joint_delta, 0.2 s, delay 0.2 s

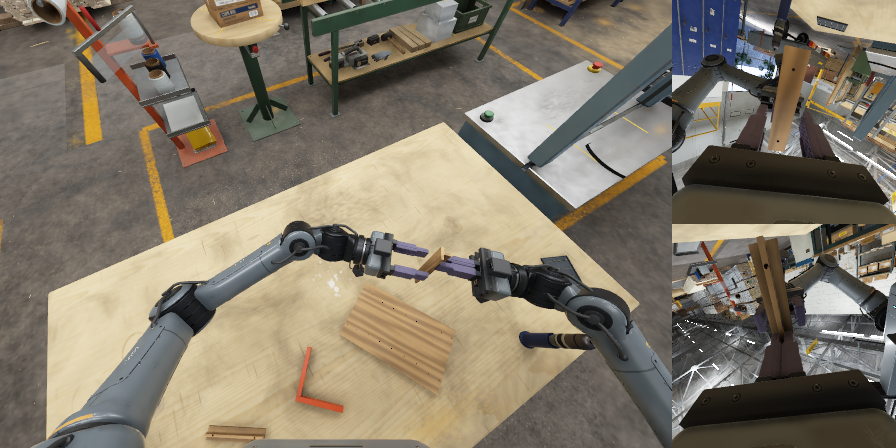R joints -30 58 18 122 -39 47 50, 358 -229 306, 23 97 2, -97 23 12, 5. L joints 40 18 -61 99 -39 18 48, 364 -193 281, -23 -97 -2, 97 -22 -12, 46. Torso joints 427. Base. Head 0 64. Camera 222 0 779, 44 0 -90, 0 -100 0

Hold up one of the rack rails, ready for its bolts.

R500500500500500500500496 L500489496496503492499500 B500500500 E501500
